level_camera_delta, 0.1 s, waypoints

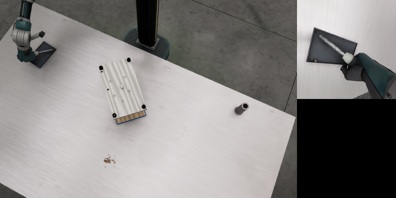R -694 1281 686, -58 68 45, 23 66 -71, 0, tips 35 64 102, 20 38 67, 5 37 67, -9 33 62, -22 32 59. Base. Camera 1310, 1 95 31, 100 -1 0

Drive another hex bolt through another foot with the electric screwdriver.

R500495504513507507500t500501499i500507491m500507493r499508493l500510490 B500500500
